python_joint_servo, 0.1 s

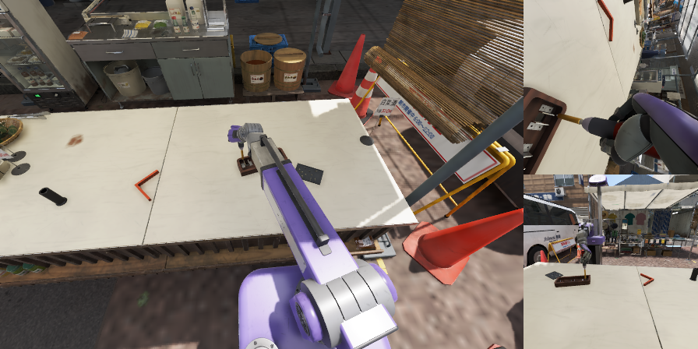R joints -15 84 106 16 -38 -85, 757 203 948, 61 -27 -74, 27 95 -13, 11, tips 15 33 121, 21 65 123, 4 53 121, -12 55 119, -28 56 107. Torso joints 683. Base. Head -5 54. Camera 30 165 1653, 58 -5 -81, -9 -100 0
arm.servo_j([-0.259, 1.466, 0.106, 0.286, -0.659, -1.483])
arm.gripper.move(0.011)
arm.move_thumb(0.015, 0.033, 0.121)
arm.move_index(0.021, 0.065, 0.123)
arm.move_middle(0.004, 0.053, 0.121)
arm.move_ring(-0.012, 0.055, 0.119)
arm.move_little(-0.028, 0.056, 0.107)
torso.move(0.683)
base.move(0.000, 0.000, 0.000)
head.move(-0.088, 0.942)

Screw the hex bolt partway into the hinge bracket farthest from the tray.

arm.servo_j([-0.259, 1.467, 0.106, 0.286, -0.661, -1.482])
arm.gripper.move(0.000)
arm.move_thumb(0.017, 0.049, 0.115)
arm.move_index(0.021, 0.055, 0.121)
arm.move_little(-0.028, 0.057, 0.108)
